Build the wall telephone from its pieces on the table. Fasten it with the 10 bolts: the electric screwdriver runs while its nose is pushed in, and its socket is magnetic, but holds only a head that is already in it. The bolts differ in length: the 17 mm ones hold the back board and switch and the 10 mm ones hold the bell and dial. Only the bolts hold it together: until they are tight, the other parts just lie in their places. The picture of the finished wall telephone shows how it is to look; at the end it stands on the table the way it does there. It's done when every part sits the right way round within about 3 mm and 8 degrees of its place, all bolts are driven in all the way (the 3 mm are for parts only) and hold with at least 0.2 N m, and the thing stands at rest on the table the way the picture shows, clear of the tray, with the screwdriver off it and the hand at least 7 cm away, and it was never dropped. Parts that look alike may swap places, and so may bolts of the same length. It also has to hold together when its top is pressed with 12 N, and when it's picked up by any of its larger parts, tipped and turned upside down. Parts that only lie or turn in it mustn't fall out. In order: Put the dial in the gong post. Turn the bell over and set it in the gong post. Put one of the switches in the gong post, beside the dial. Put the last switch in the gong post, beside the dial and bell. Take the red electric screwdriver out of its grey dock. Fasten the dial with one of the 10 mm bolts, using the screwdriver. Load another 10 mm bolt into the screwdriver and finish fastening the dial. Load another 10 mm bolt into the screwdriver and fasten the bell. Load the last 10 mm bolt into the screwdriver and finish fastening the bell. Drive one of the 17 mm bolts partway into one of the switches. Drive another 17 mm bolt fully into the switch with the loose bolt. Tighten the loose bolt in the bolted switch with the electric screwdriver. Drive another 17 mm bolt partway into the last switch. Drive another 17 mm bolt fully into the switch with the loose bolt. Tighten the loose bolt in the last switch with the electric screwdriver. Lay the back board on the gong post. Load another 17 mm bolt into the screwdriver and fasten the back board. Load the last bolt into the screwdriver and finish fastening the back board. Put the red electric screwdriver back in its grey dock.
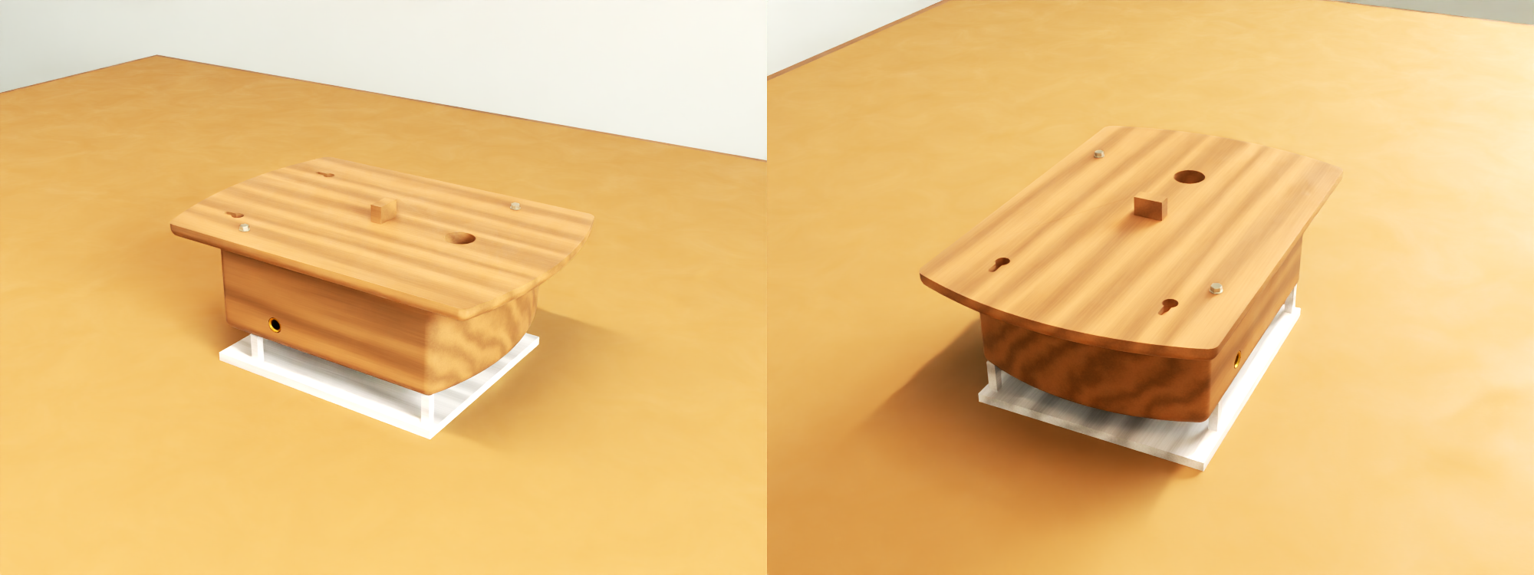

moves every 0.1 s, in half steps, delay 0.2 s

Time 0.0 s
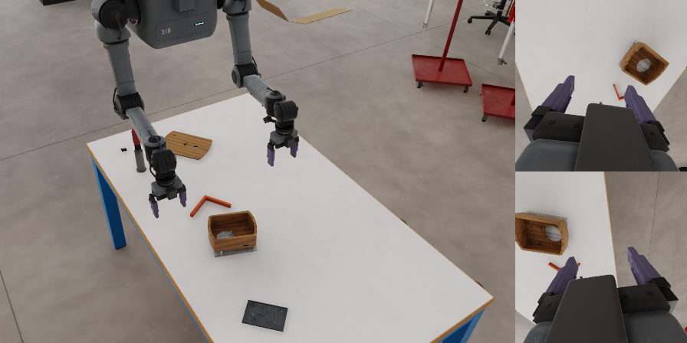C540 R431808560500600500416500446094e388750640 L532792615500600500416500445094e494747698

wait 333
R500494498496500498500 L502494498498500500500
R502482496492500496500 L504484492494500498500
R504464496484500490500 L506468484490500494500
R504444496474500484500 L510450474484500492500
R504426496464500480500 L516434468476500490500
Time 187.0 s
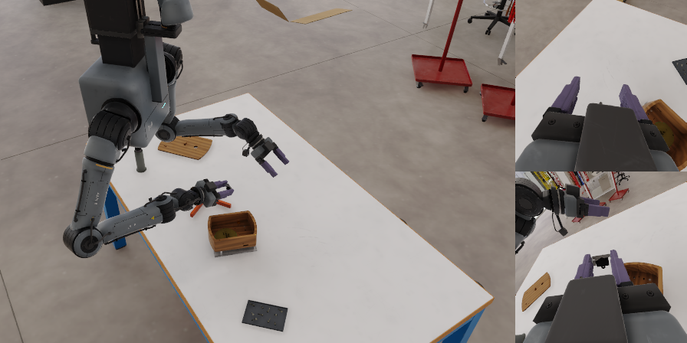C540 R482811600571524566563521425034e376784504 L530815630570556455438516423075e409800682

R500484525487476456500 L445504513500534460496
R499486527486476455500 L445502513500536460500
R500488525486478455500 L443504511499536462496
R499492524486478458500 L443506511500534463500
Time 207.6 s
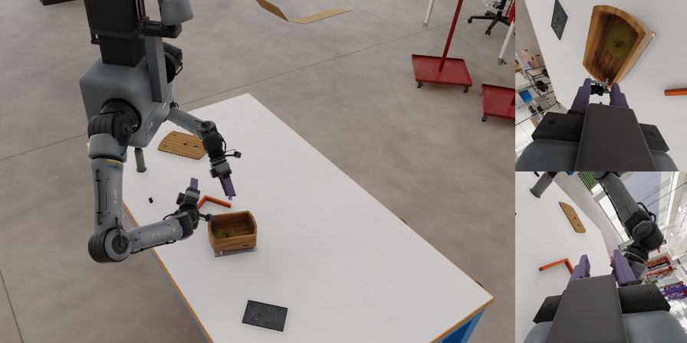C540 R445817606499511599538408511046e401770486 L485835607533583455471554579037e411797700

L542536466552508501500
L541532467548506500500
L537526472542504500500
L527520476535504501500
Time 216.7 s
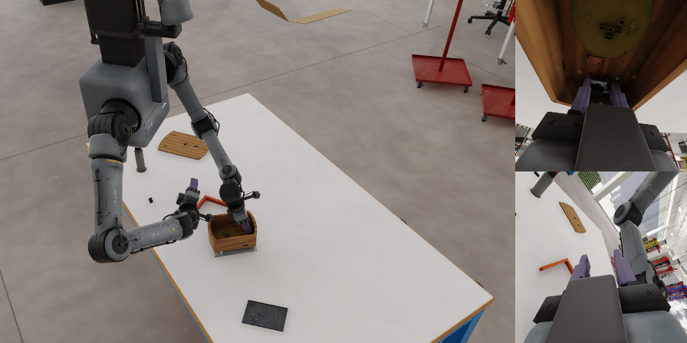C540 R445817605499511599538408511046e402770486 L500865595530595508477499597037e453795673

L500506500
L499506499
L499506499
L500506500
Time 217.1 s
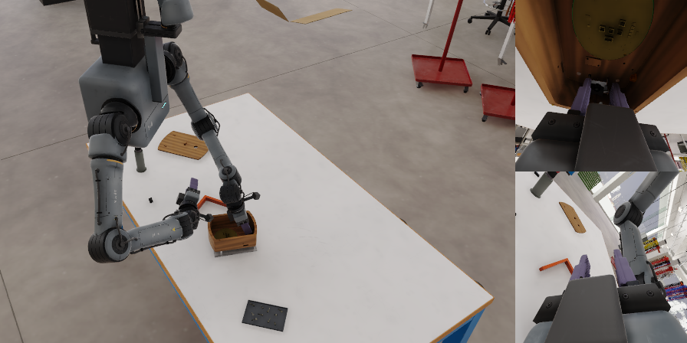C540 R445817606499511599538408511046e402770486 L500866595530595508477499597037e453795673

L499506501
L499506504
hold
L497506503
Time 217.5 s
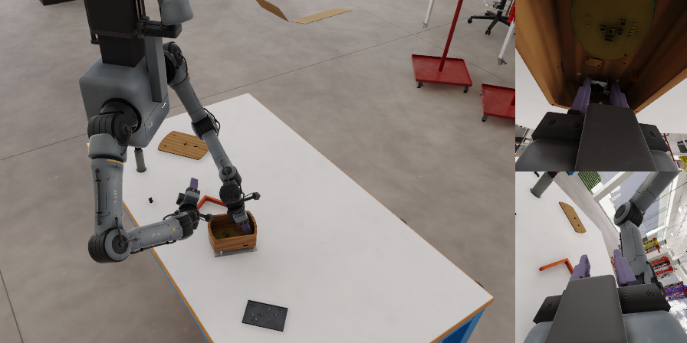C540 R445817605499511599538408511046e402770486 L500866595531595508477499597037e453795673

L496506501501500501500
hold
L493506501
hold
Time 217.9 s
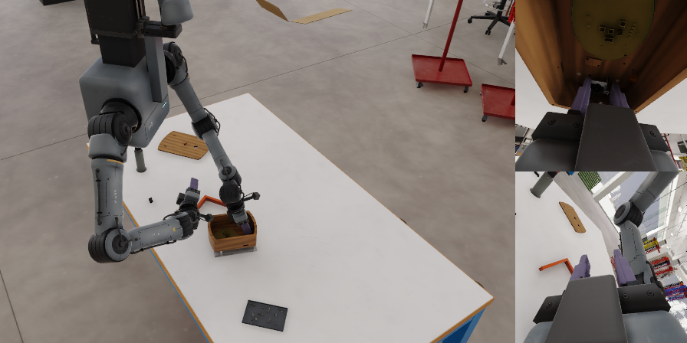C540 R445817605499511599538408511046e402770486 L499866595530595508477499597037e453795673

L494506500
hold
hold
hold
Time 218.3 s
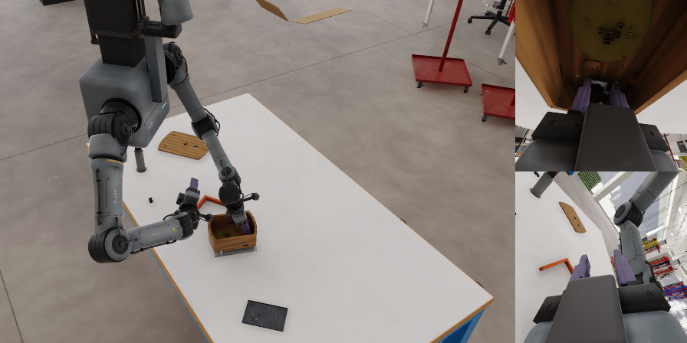C540 R445817606499511599538408511046e402770486 L499867595530595508477499597037e453795673

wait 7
L496500499499500504500
L499500499497500508500
L499502499497500514500
L501502499497500517500
L500504500496500516500
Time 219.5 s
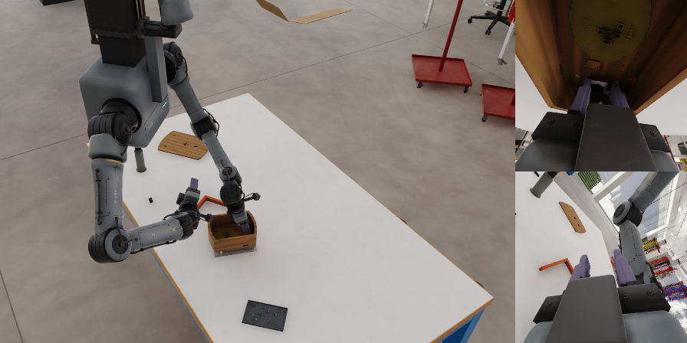C540 R445817606499511599538408511046e401770486 L499867595526596507477499597037e450796671

L500504500496498513500
L500504500499500510500
L499506501500500506500
L499506501
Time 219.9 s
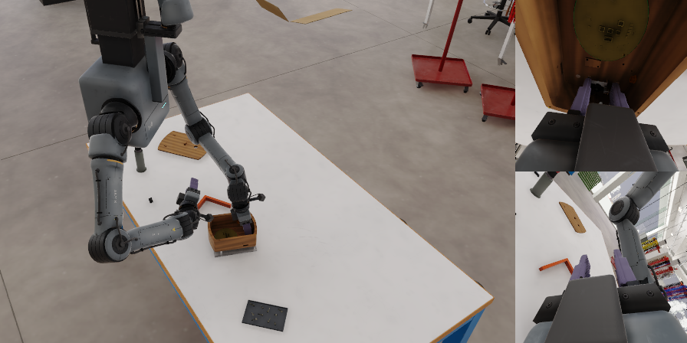C540 R445817606499511599538408511046e402770486 L500867595515599505477499597037e446797667

L499504501499496501500
L499504501
L500504500
L500504500500500500500
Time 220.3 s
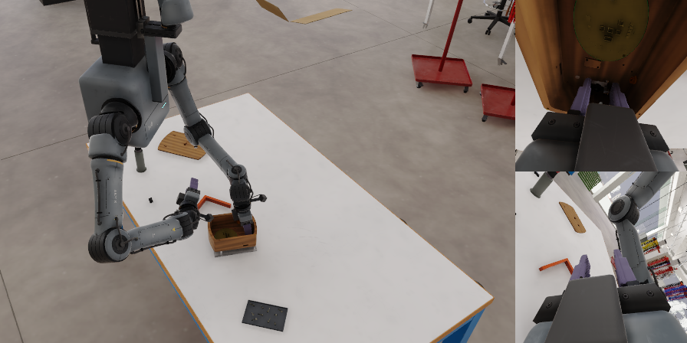C540 R445817605499511599538408511046e401770486 L500868595513599504476499597037e446798666

L500504500500502500500
L499504499500504500500
L499504499500506500500
hold
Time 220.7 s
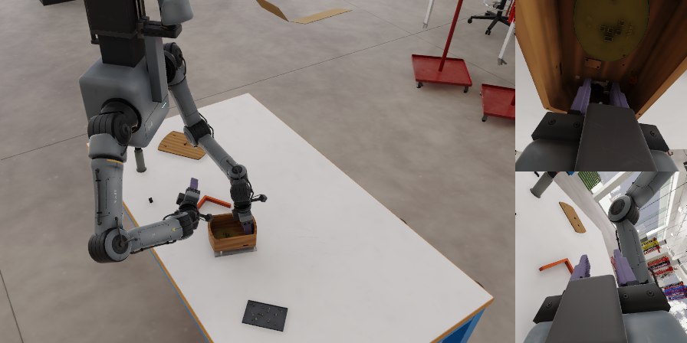C540 R445817606499511599538408511046e402770486 L500868595513599504477499597037e446798666

L500506500500500500500
L499502499500496500500
hold
hold
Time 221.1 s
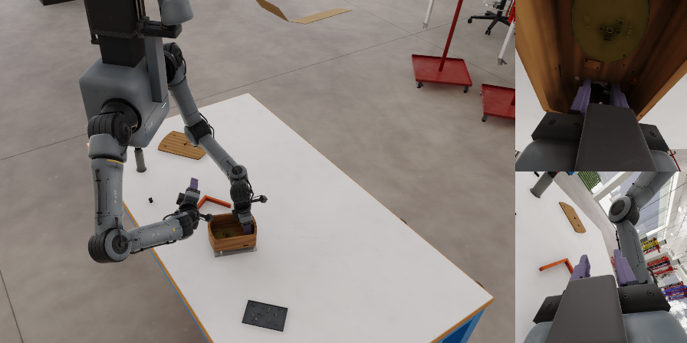C540 R445817605499511599538408511046e401770486 L500869595513599505477499597037e447797666

L500500500
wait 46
L497502500499500504500
L497504500
L497506500499500504500
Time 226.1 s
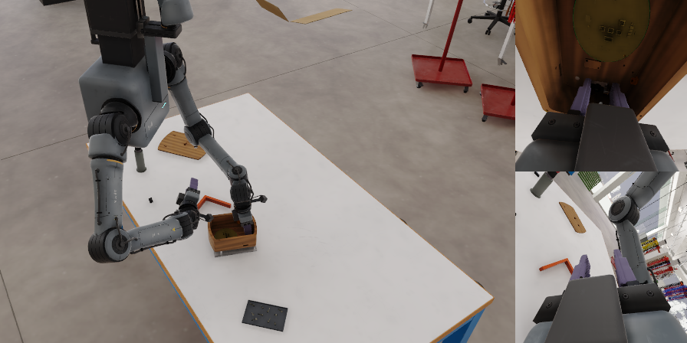C540 R445817606499511599538408511046e401770486 L500869595512599504477499597037e446797666

hold
hold
hold
hold
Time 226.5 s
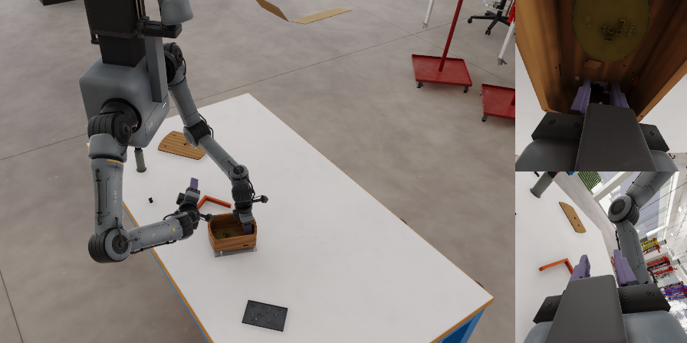C540 R445817606499511599538408511046e402770486 L500869595511599503477499597037e446798665

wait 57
L499502501
L497502500501500501514
L497500500501500501507
hold
hold
L503500500
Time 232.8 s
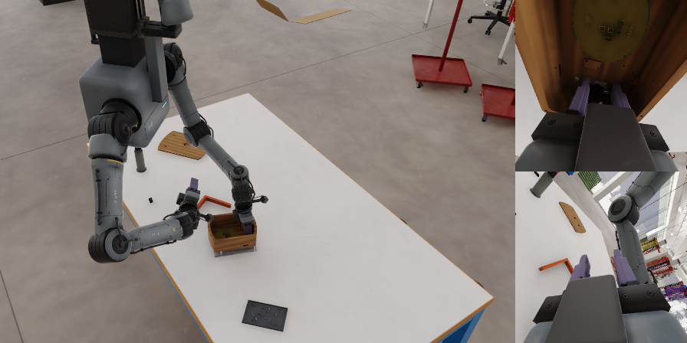C540 R445817605499511599538408511046e401770486 L499869595510599504477498597051e446798665

L503500500
L500498500
L500494500
L500484500
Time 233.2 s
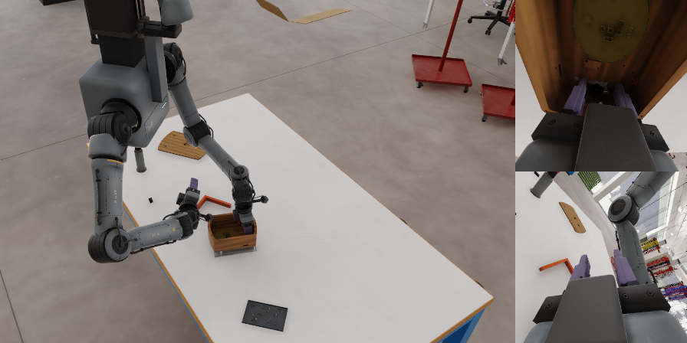C540 R445817605499511599538408511046e401770486 L500869595510599504477498597044e446798665

L503470500
L501454499
L499438499
L497430500
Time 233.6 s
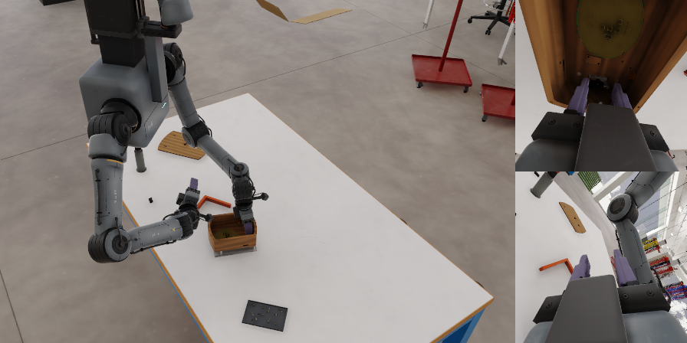C540 R445817605499511599538408511046e401770486 L500862595510599504477499597044e443798664

L500432500
L501442501
L501458501
L500476500
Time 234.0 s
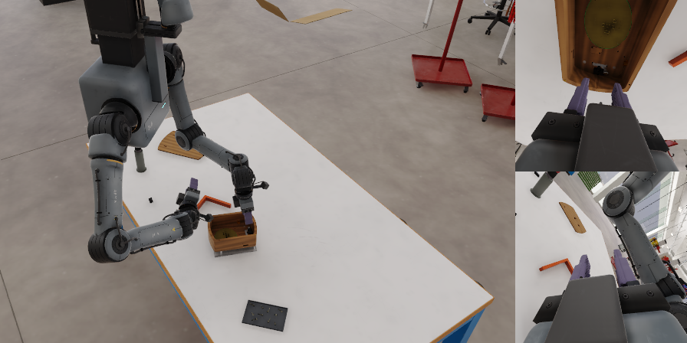C540 R445817605498511599538408511046e402770486 L500848595510599504477499597044e437799659

L500490500
hold
hold
hold
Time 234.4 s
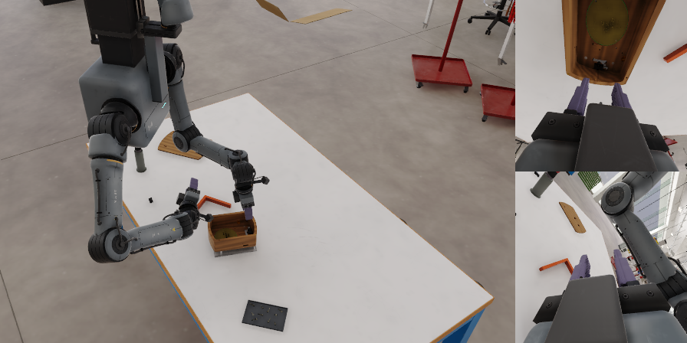C540 R445817605499511599538408511046e402770486 L500845595510599504477499597044e436799657

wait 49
L501500499499500499500
L511500489493500493500
L525500480486500483500
L538500473482500476500
L541498470477500475500
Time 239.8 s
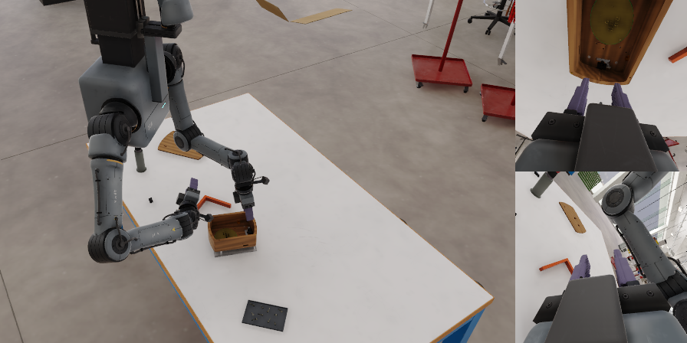C540 R445817605499511599538408511046e401770486 L502845593517599499477505597044e439799661

L527496479482500482500
L510498490
hold
hold
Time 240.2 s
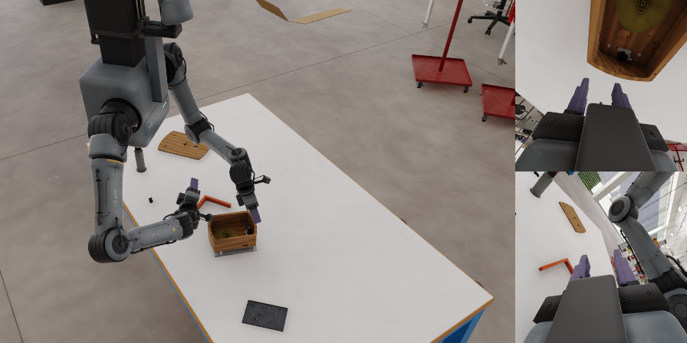C540 R445817606499511599538408511046e401770486 L508844589529595488478519596044e447797670

hold
hold
hold
hold
hold
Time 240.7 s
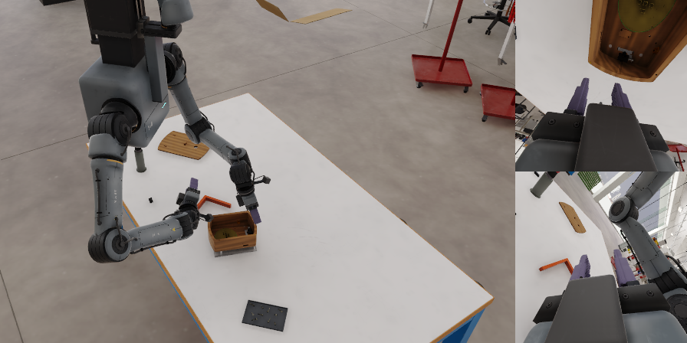C540 R445817605499511599538408511046e401770486 L508844588529595487479519596044e447797670

B497502502
B491506509
B482512518
B472518526
B464523533
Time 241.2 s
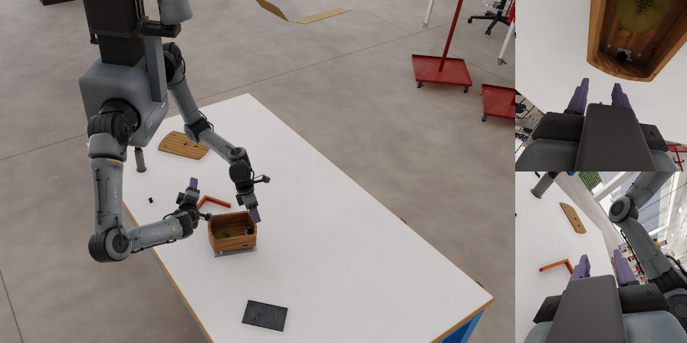C540 R443816608497511599538408512046e402770489 L507844592529595488477520595044e442797675

B457527540
B452530545
B448532548
L498500501 B446533550
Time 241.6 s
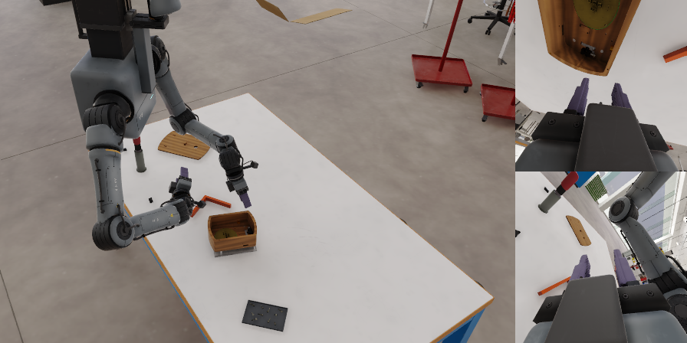C540 R429817627486511598537408516046e400770505 L494844618531595491466519592044e418797694

B445534551
B446533550
B449531548
B453529544
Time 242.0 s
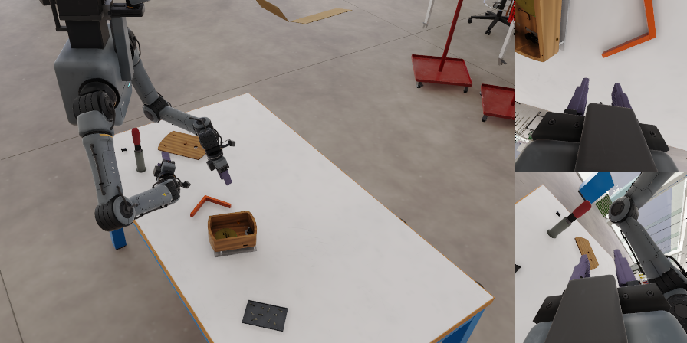C540 R405817651471511595534408521046e396770526 L470844652531595496453519586044e384798715

B459526538
B466522532
B474516525
B483511516
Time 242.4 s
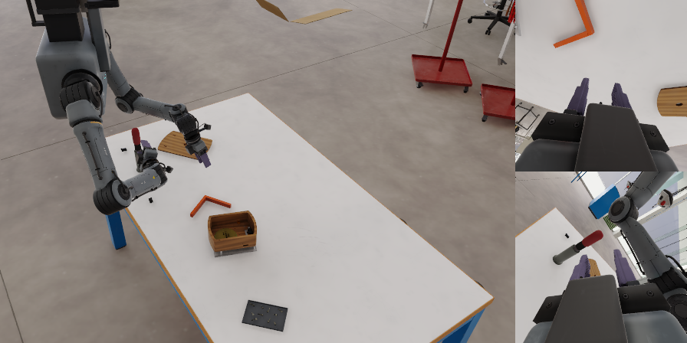C540 R382817667459511590531408525046e390770541 L447844677532595500442519579044e355798728

B492505507
hold
hold
hold
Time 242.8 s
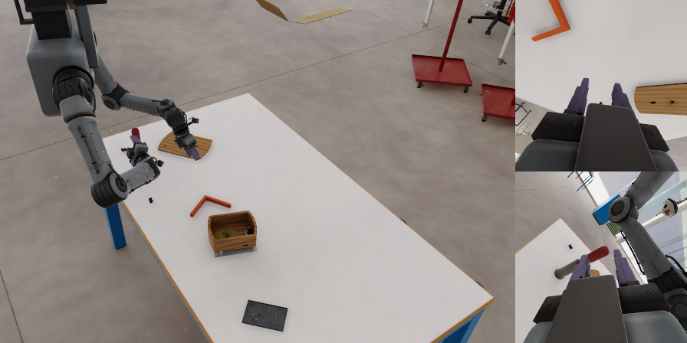C540 R374817672455511589530408526046e388770545 L438844684532595501439519576044e348797730

hold
hold
hold
hold
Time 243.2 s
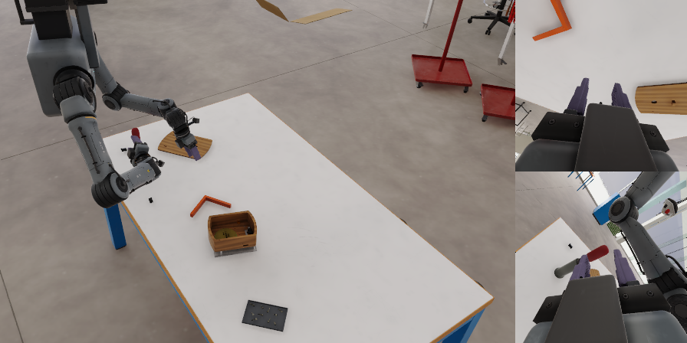C540 R375817671455511589530408526046e389770545 L439844684532595501439519576044e348797730

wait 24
R502504499497504503500
R506508498494510508503
R509514497490520514500
R511520496486528520500
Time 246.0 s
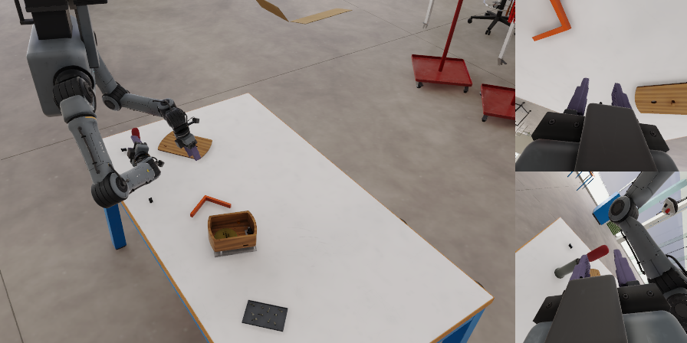C540 R375817671457511589532409527046e387770544 L439844684532595501439519576044e348797730

R515524495483534525500
R519528494480538528503
R521532493481540530495
R521534493481540530494
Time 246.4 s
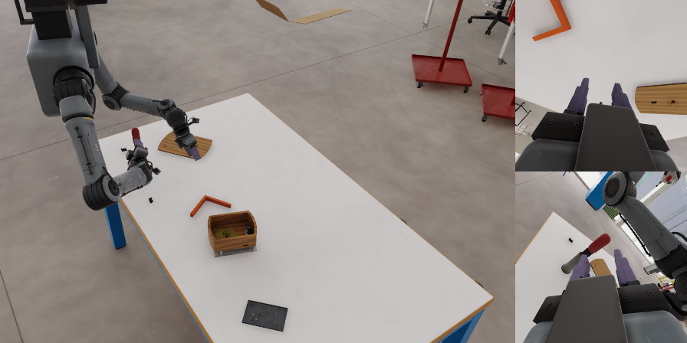C540 R379822671475517595552419528049e379770539 L439844684532595501439519576044e348797730

R518534492478540529500
R520534491478540529504
R520534489478540529500
R520532489478540529500
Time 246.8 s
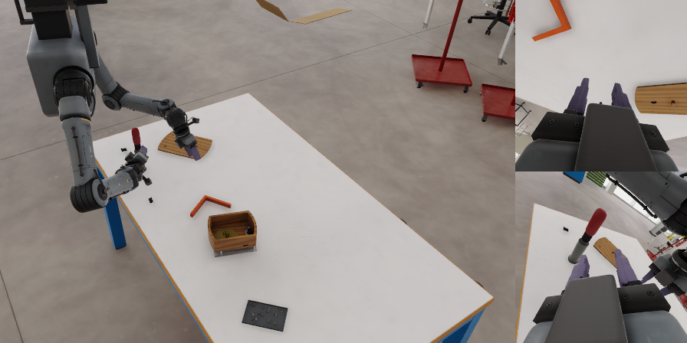C540 R383829669500529596576438519043e371770537 L439844684532595501439519576044e348797730

R517534488478540529500
R516534486480540528500
R518534485481540530500
R516536486479540531503
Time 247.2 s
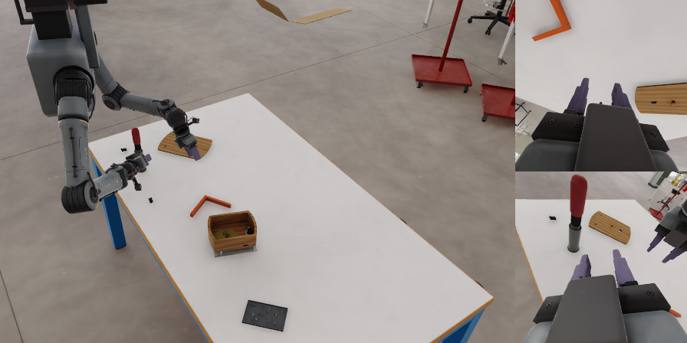C540 R387837666519547586591460502043e364773538 L439844684532595501439519576044e348797730

R516534486478540529500
R514534485478540529497
R513534483478540529500
R513532483478540529500
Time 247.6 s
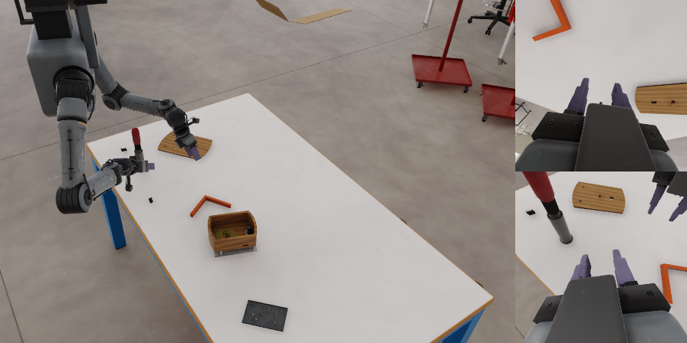C540 R391845663531565570595480477043e358777542 L439844684532595501439519576044e348797730

R513532483478540529500
R511534483479540531493e493530536
R511532483479540531500
R511532483478540529500
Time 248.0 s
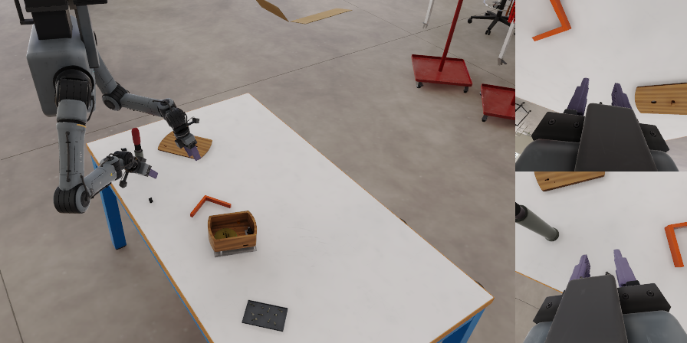C540 R394852659532582547587495450046e355784549 L439844684532595501439519576044e348797730

R507534485478538529500
R506532485479538531500
R507530485479540531500
R507530483478540529500
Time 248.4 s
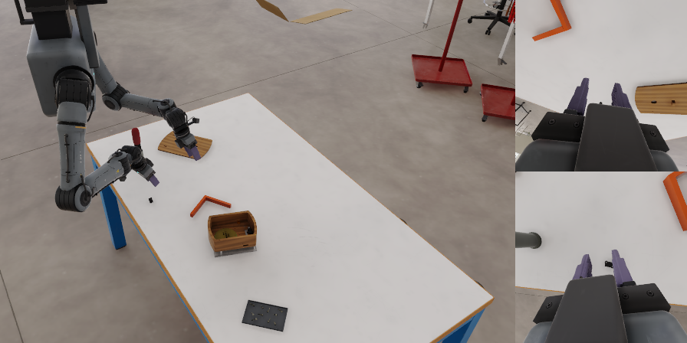C540 R396860655523594524568503427039e347792562 L439844684532595501439519576044e348797730

R504526486479536526500
R502520489484528522503
R504514492488520515500
R502510493492514509500
